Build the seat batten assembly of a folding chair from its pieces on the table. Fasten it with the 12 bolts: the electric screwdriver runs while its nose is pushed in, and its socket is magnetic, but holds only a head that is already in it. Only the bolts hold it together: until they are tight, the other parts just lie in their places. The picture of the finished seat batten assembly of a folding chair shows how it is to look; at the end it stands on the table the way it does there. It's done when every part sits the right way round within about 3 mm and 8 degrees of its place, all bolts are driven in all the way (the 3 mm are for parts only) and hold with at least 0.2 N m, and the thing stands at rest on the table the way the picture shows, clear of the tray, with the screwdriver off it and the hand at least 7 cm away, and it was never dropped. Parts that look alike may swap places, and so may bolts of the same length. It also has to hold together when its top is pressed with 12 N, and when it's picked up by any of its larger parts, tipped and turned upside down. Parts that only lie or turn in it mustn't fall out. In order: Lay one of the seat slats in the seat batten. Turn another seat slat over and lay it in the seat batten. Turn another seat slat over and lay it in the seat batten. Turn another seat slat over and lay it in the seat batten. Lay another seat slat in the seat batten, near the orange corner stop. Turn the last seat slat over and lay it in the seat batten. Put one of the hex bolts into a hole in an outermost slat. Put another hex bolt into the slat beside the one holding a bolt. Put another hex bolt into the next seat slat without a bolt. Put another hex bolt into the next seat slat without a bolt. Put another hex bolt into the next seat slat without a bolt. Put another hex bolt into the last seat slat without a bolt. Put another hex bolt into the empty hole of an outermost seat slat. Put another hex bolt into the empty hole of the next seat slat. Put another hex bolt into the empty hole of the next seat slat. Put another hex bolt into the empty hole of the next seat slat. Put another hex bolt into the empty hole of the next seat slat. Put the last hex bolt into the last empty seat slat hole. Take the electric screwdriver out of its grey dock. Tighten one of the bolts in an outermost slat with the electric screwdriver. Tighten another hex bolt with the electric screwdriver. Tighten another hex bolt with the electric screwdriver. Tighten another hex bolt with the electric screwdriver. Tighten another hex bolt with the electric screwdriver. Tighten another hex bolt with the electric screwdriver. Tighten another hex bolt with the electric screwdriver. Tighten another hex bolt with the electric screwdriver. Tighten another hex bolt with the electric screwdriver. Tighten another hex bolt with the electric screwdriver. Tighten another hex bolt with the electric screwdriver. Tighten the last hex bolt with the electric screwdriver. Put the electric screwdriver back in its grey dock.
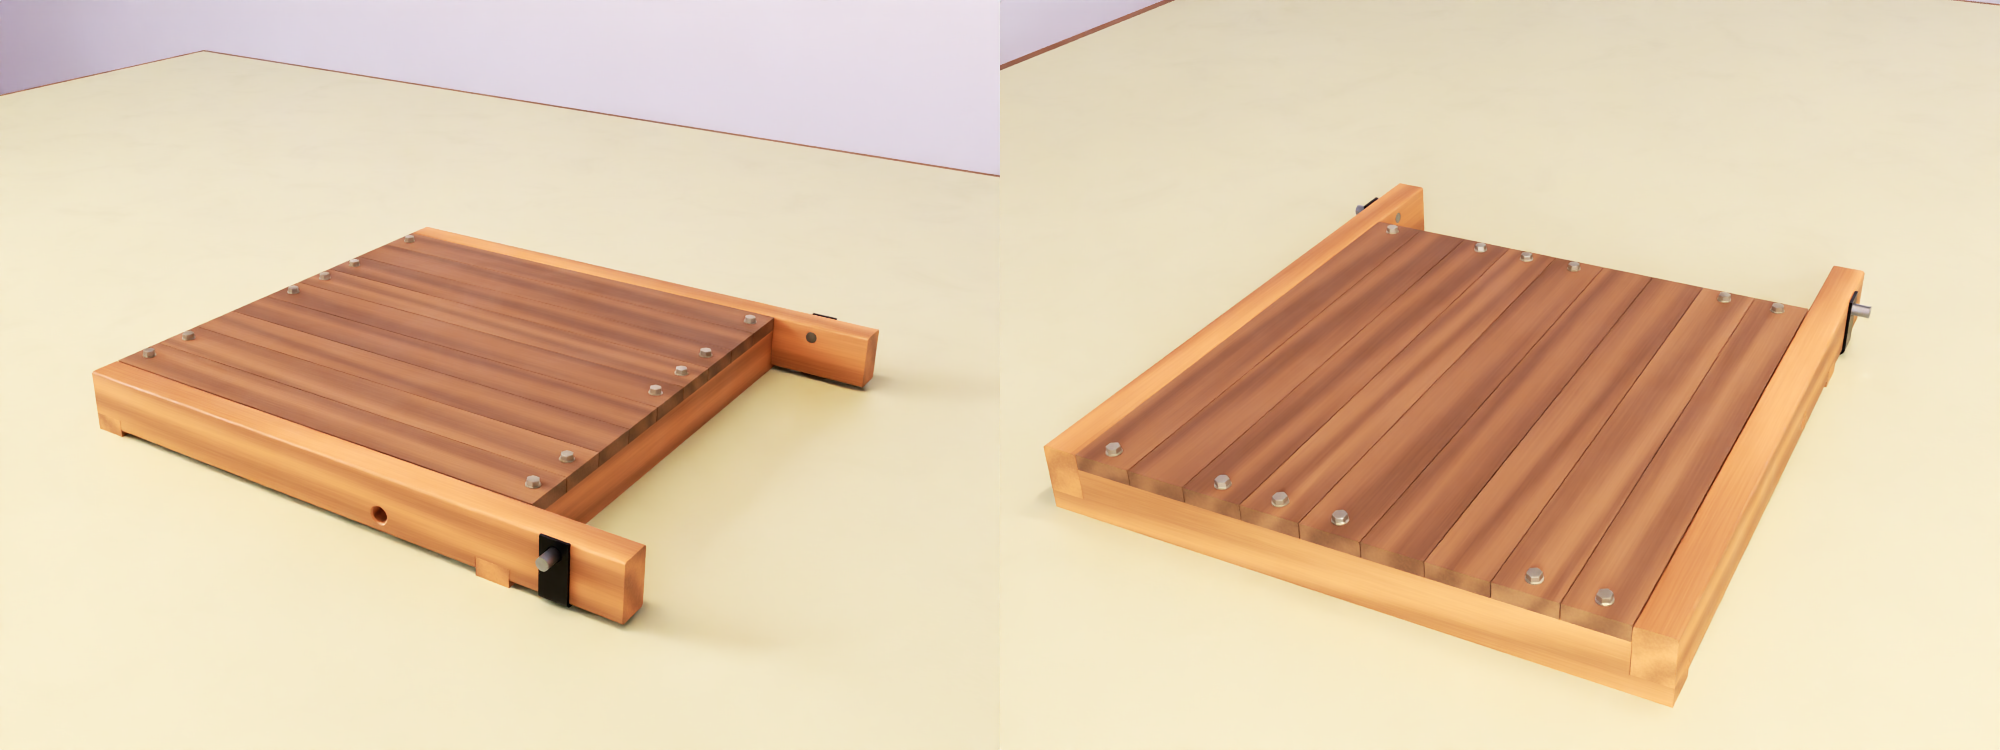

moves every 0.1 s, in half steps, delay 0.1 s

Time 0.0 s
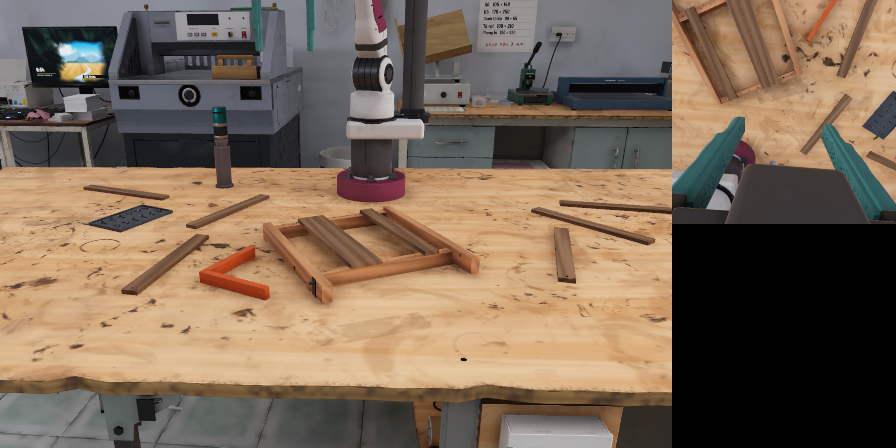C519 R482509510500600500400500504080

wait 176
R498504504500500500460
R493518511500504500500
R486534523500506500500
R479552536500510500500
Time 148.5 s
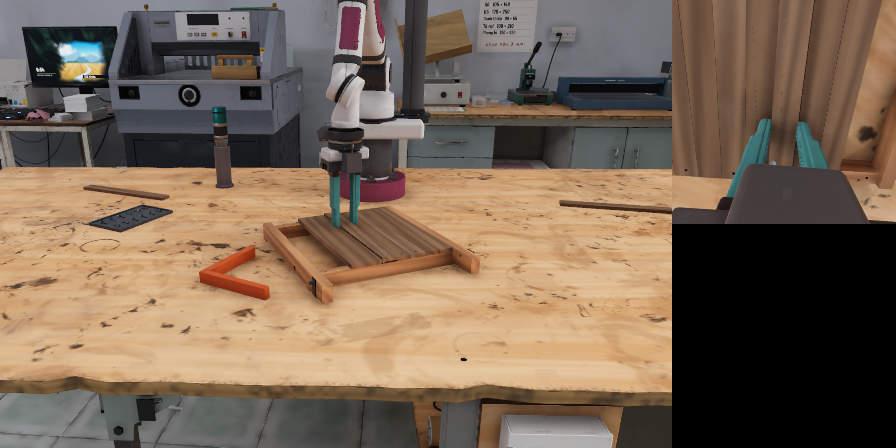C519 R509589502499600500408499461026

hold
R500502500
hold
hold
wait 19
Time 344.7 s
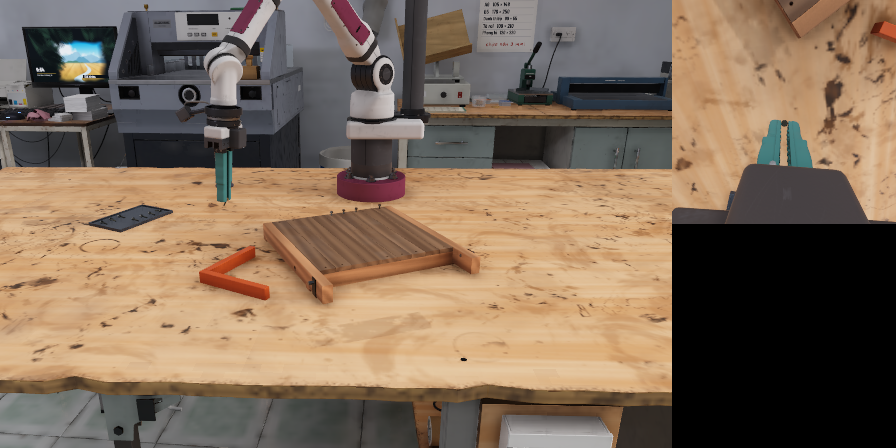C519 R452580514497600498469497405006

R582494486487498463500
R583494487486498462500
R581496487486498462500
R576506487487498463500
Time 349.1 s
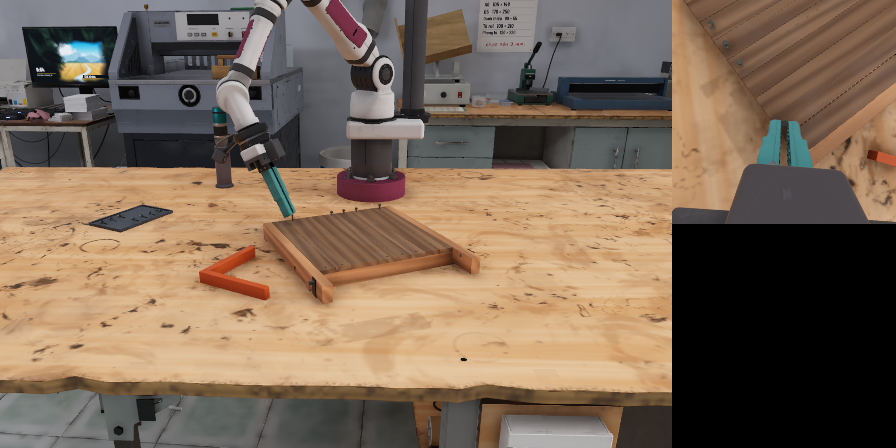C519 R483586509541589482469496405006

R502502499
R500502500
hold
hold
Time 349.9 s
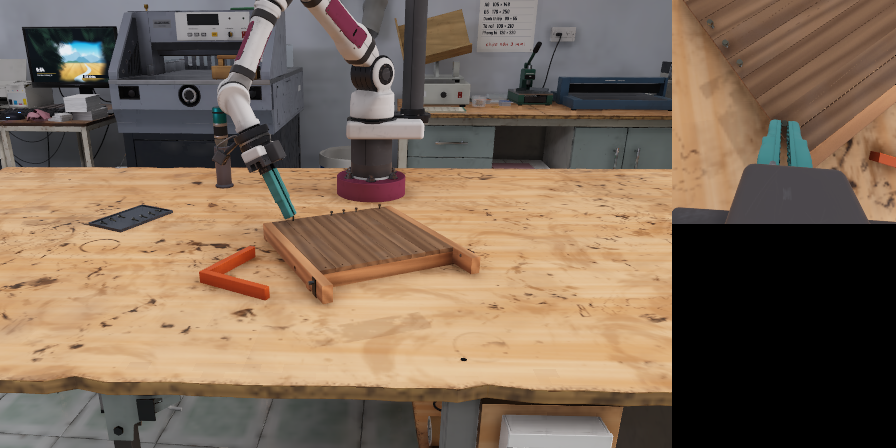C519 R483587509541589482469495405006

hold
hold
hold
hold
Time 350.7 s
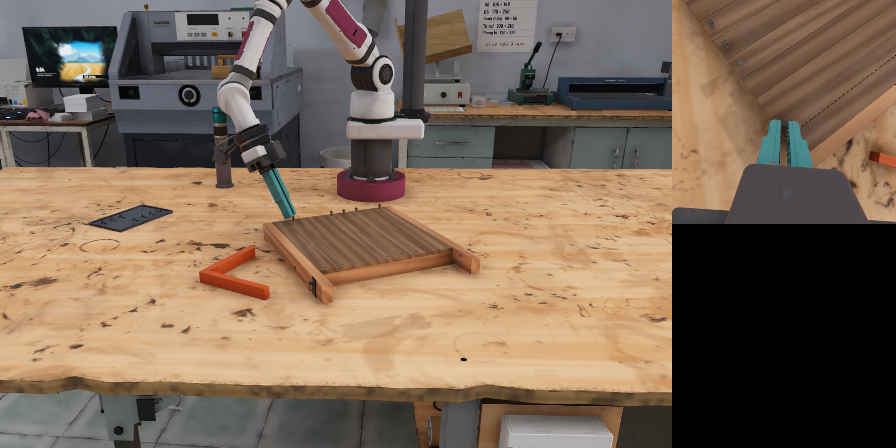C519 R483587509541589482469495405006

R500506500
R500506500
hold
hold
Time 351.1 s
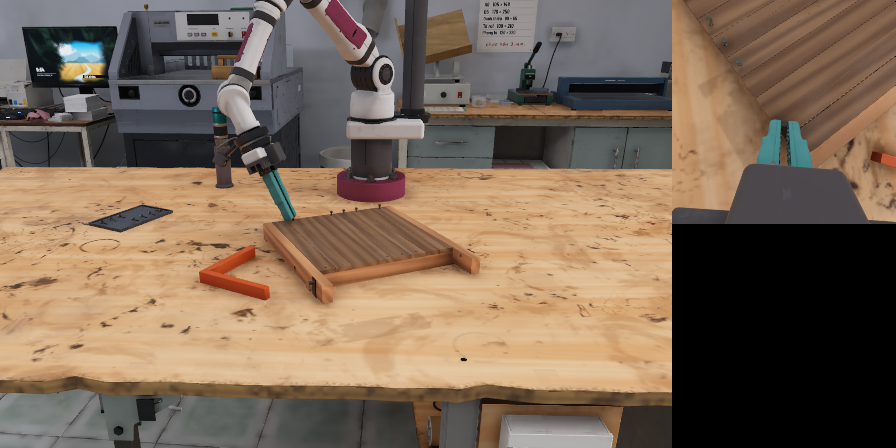C519 R483588509541589482469495405006

hold
hold
hold
hold
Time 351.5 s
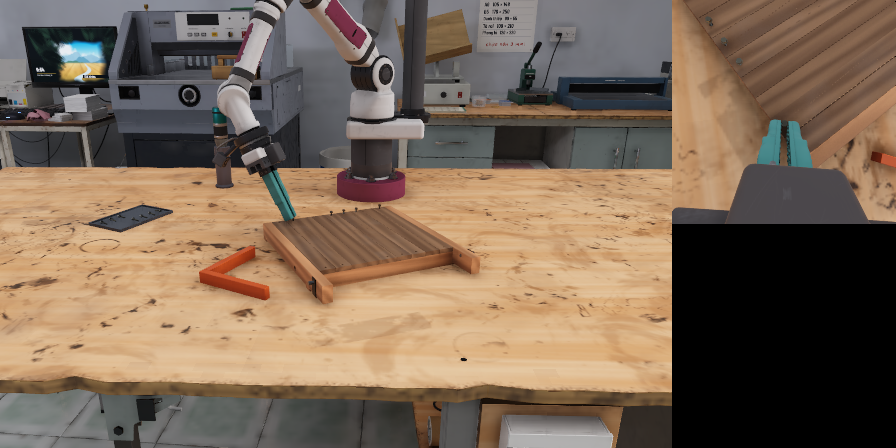C519 R483588509542589482469495405006

hold
hold
hold
hold
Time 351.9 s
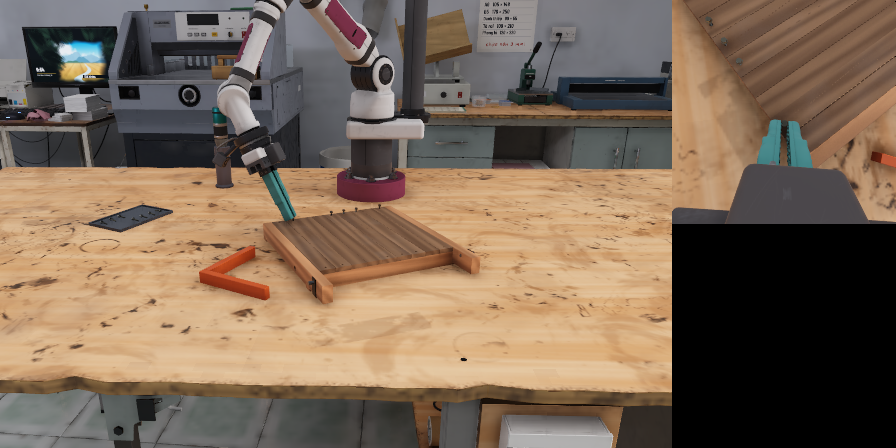C519 R483588509542589482469495405006

hold
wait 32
R500502500500500500506
R500500500
R500492500
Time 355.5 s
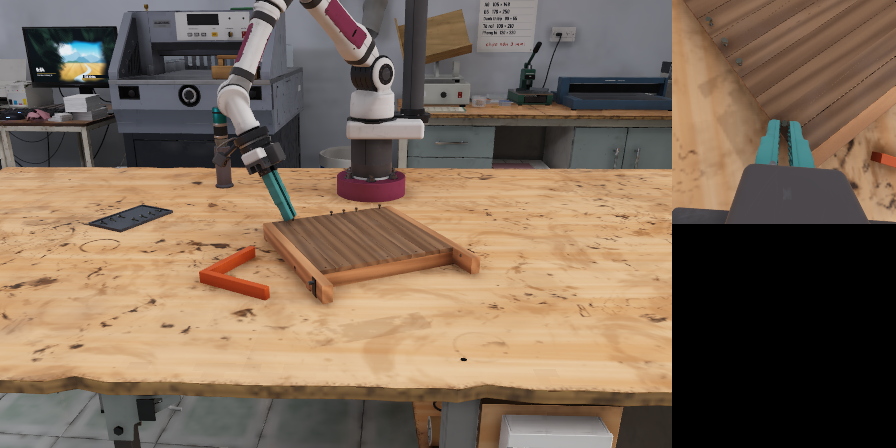C519 R483588509542589482469495405012

R498474501500502500500
R492464502501510502500
R481472507503522505500
R474484511503532505500
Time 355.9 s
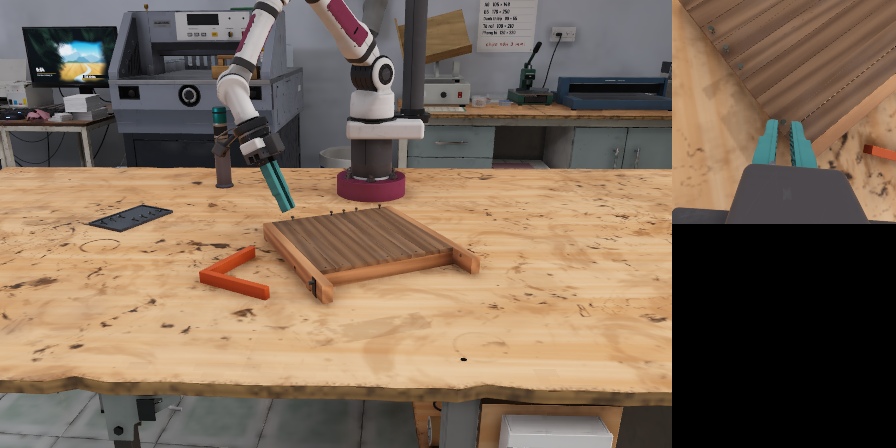C519 R482583510539590480464495407012

R469494511504536507500
R469500514506536506500
R469500514506536506500
R468500512506538506500
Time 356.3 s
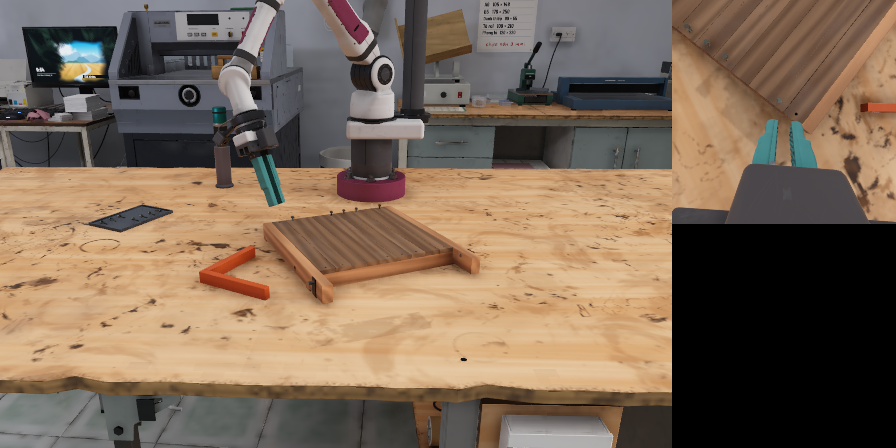C519 R475581512530592474441496419012

R468500512507538508500
R469502514507538508500
R469500514508536505500
R468500512508536505500
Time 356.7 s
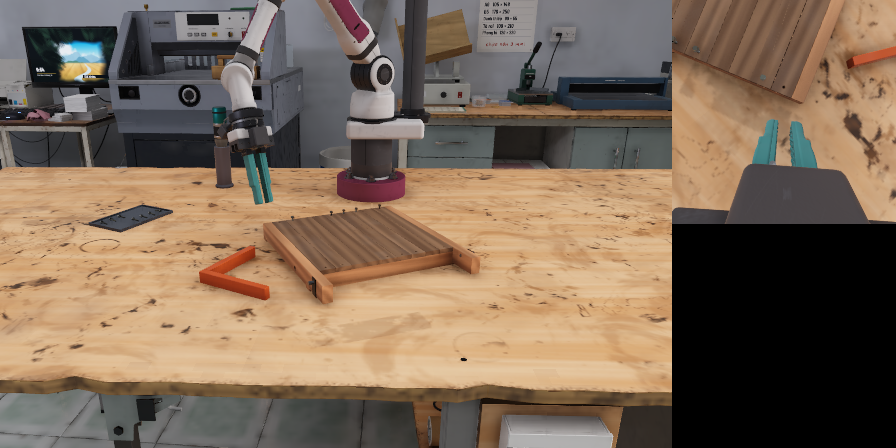C519 R468582515518594471421496438012

R468500512508538505500
R469500514509538504500
R467500515509538504500
R466500513509538504500
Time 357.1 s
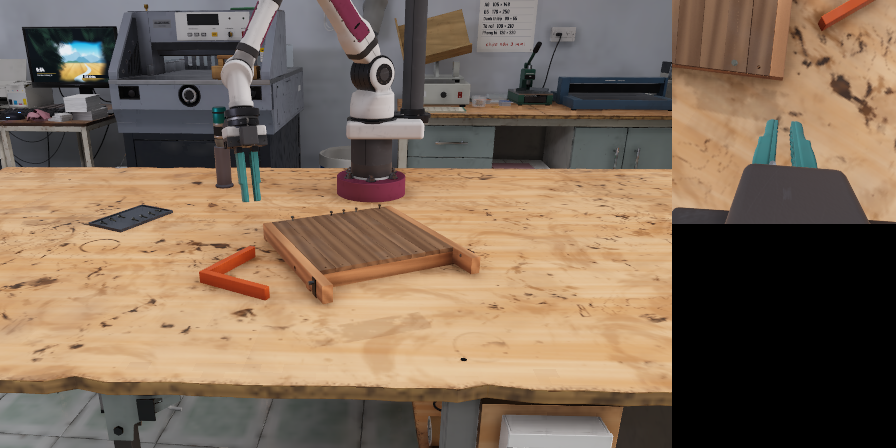C519 R461582518508596474408497462012

R468500512508538502500
R468500512508536502500
R468502512508536502500
R469502514510538501500
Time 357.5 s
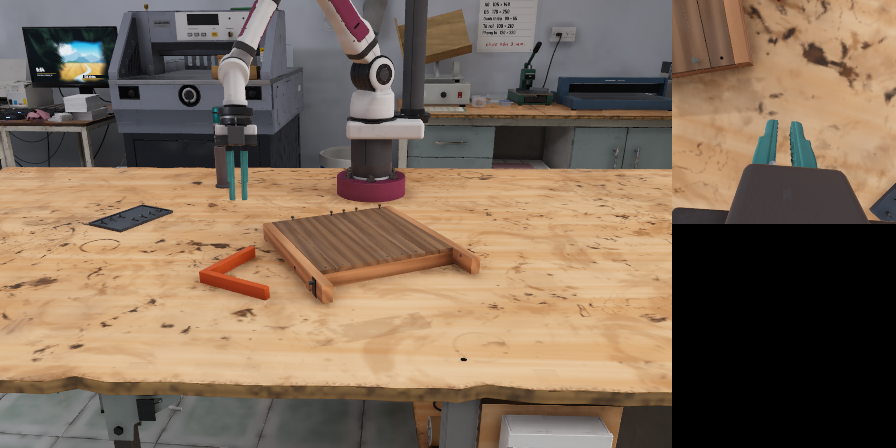C519 R454582521500598478401497488012

R469500514509538499500
R468500512509538499500
R468500512509538499500
R469500514509538499500
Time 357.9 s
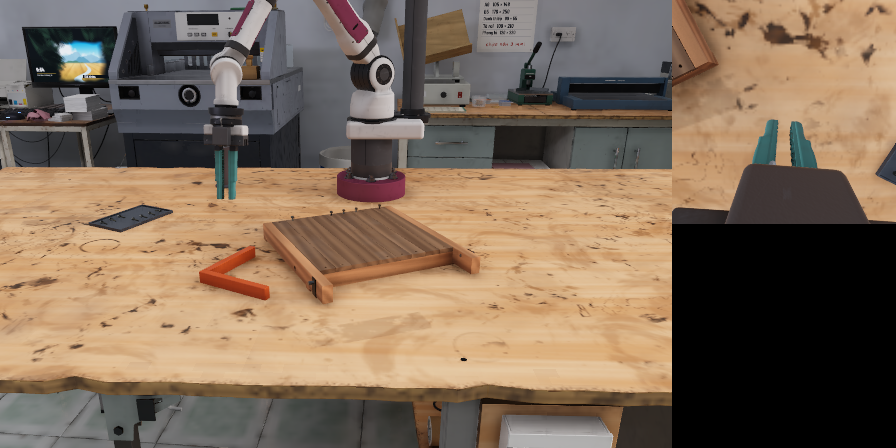C519 R447582523496599485401498515012

R469500514508538498500
R468500512508538498500
R468500512508538498500
R469502514508538498500
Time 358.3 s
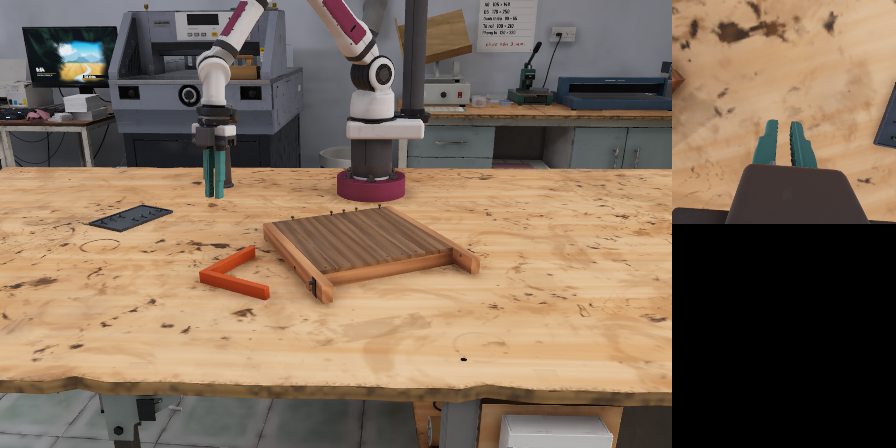C519 R440582526494600493409498542012

R468500512507538496500
R468500512507536496500
R468500512507536496500
R469500514506538494500
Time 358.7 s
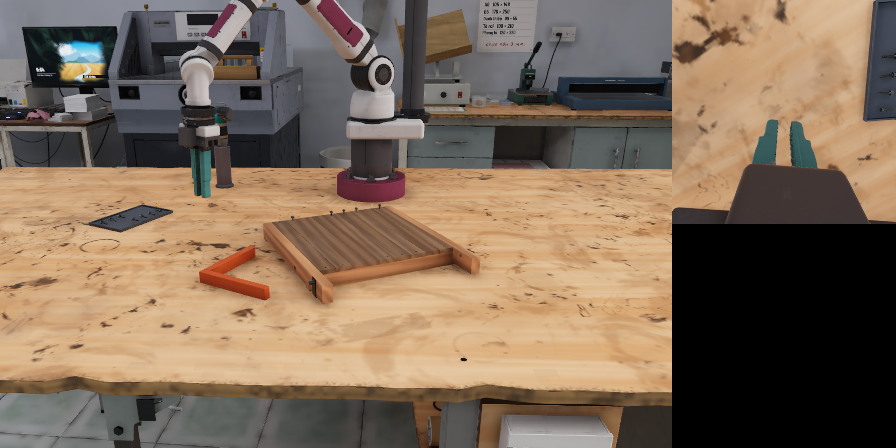C519 R434582529497600499424498564012

R469500514504538495500
R466500513504538495500
R466502513506536494500
R468502512505538492500
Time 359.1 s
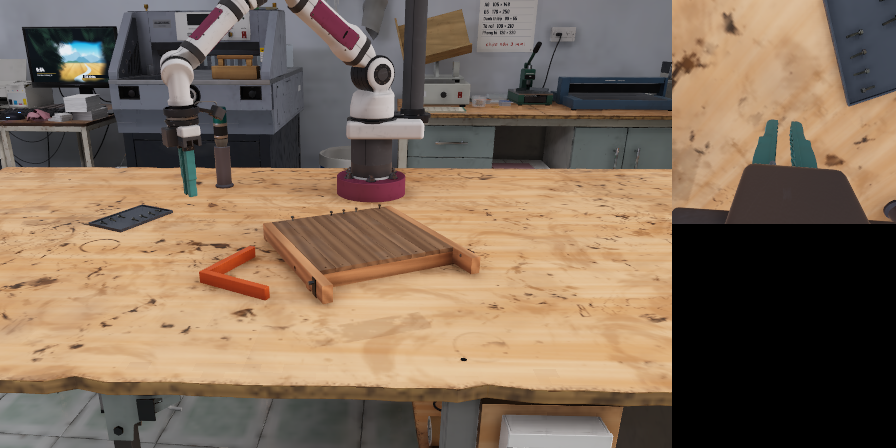C519 R427582532502600503444498583012

R468500512503538493500
R468500512501538495500
R469500514503536493500
R469500514502536492500
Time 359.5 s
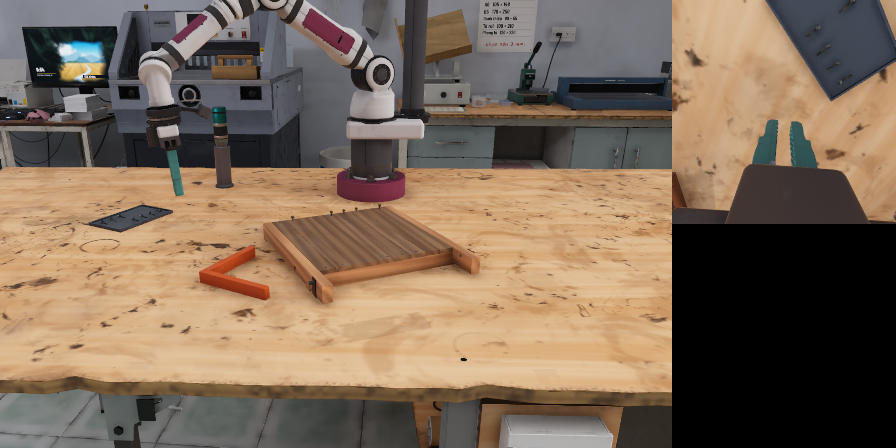C519 R420582535508600504469499595012

R466500513500538493500
R468502512500538493500
R468502512500538493500
R468502512499536494500
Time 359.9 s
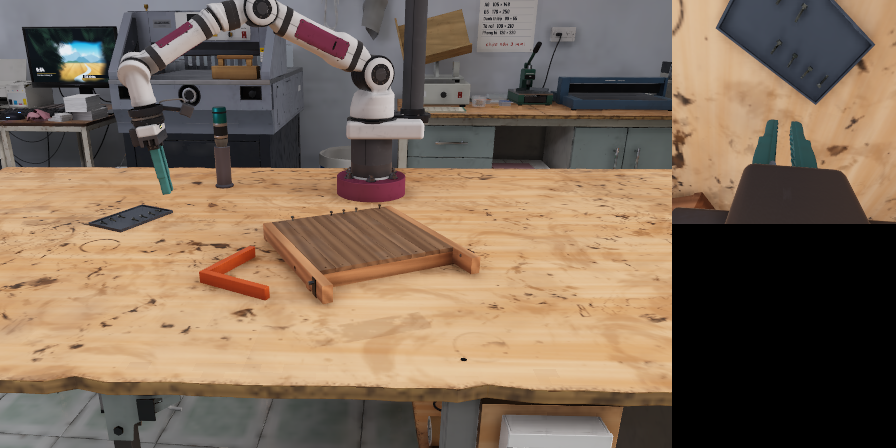C519 R413582538516599502496499600012

R466500513499536494500
R466502513498538492500
R468504512498538492500
R470510513496536493500
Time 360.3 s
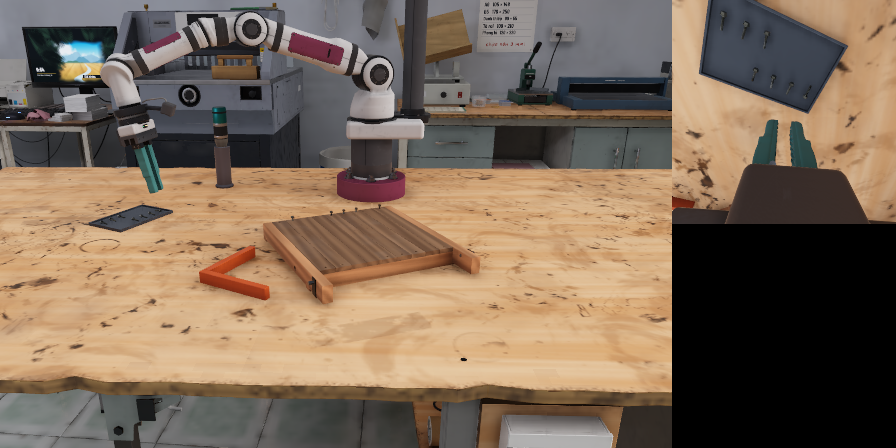C519 R407582541521598496523499597012

R472524512497534495500
R477536509498528497500
R488540503499514498500
R497534499
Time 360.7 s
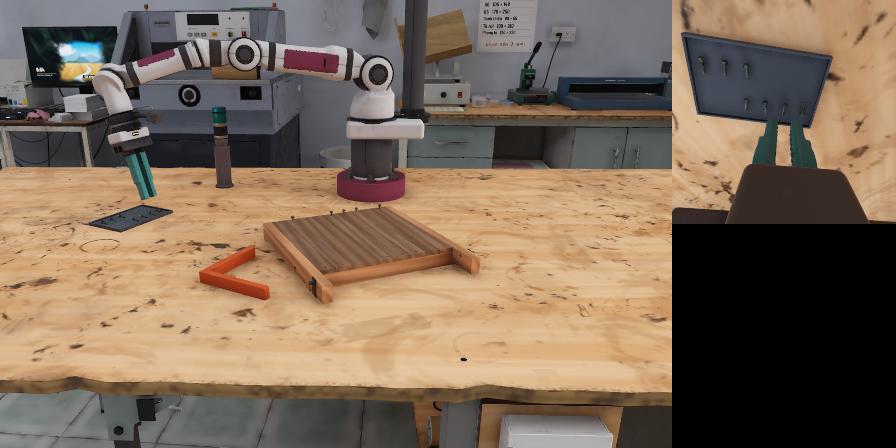C519 R402588543524597489544499590012

R500520500
hold
R499500498
hold
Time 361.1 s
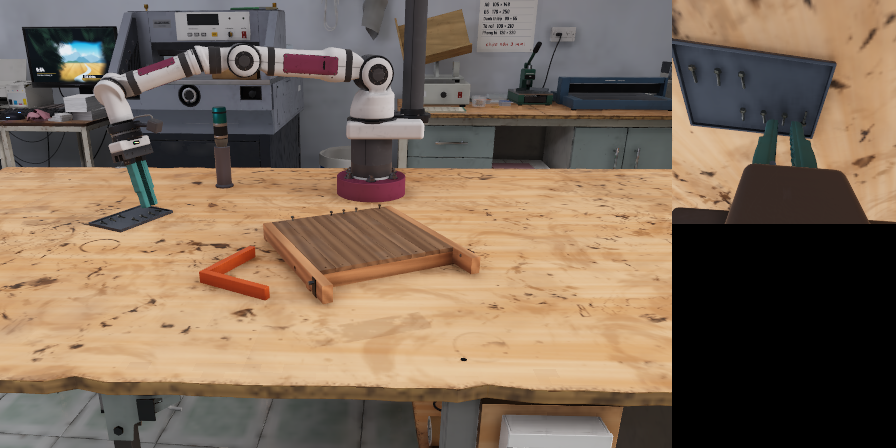C519 R402591543524597489544499590012

hold
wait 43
R500506500500504500500
R501514502500506500500
R503518501500508500500
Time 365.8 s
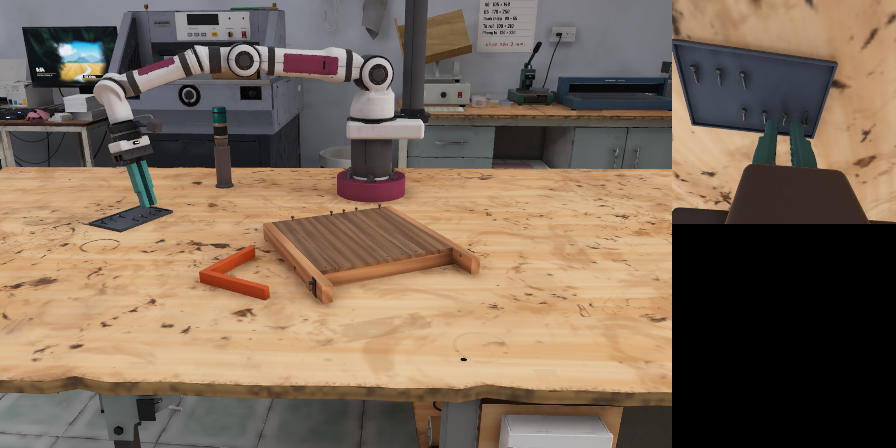C519 R402592543523597489545499589012

R503516501
R500514500
R500510500500502500500
R500506500
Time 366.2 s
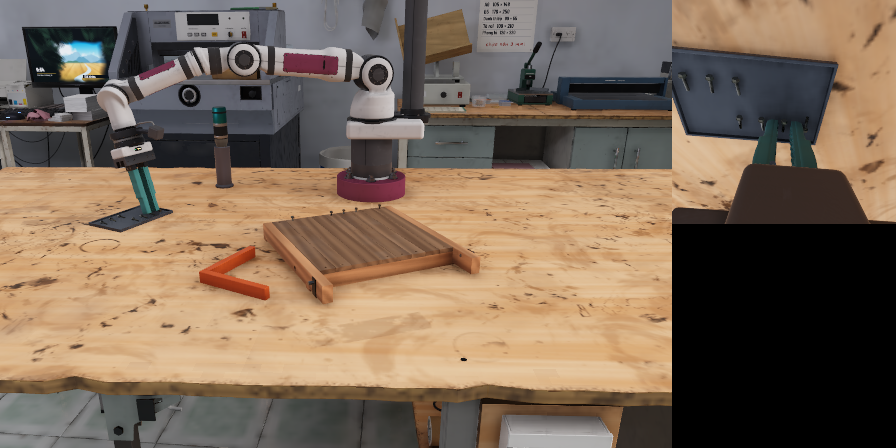C519 R402595543523597488548499588012

R500502500500500500497
R498502501500500500497
hold
R501502502500500500497
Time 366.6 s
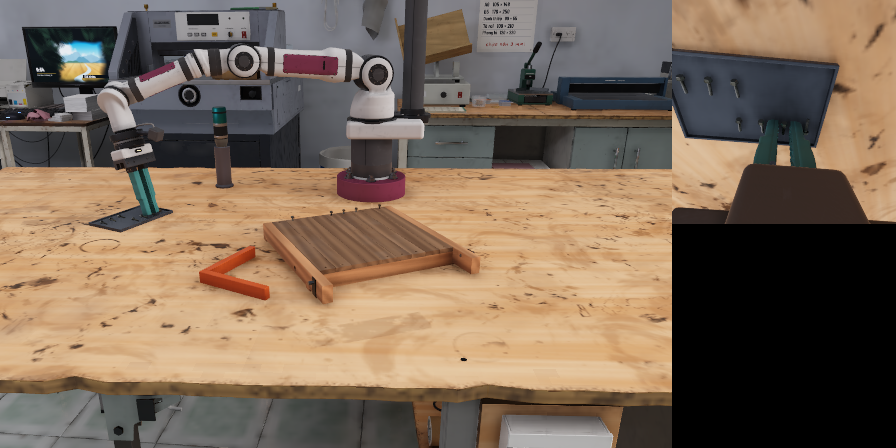C519 R402596543523597488549499587008

hold
hold
hold
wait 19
R500494500
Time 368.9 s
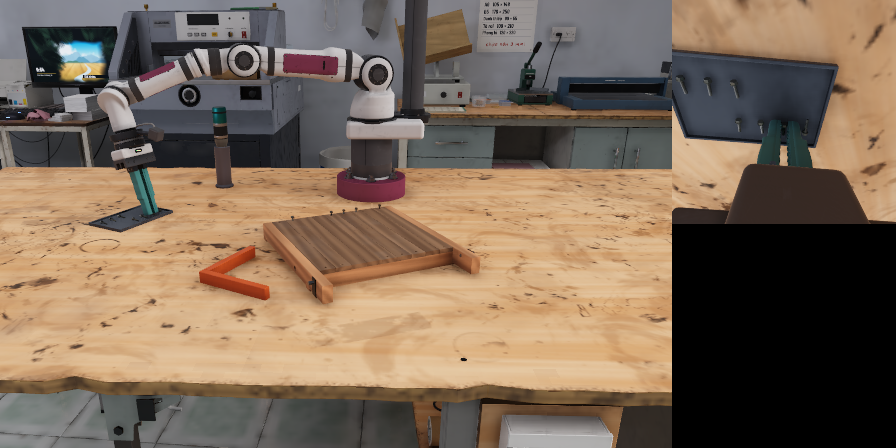C519 R402596543523597488549500587006

R500476500
R509456495500498500500
R530446487500494500500
R554450477500490500500
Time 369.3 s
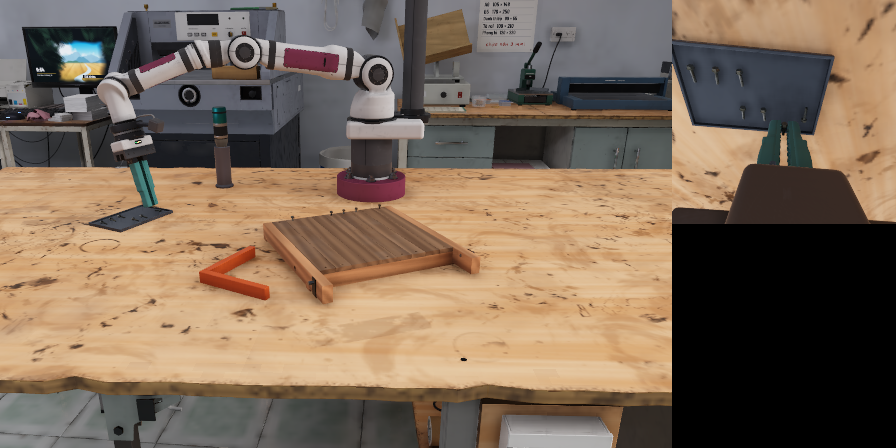C519 R403590542523597488548500588006

R580468466502486499500
R596486459501482497500
R602494455501482497500
R602496455499482498500
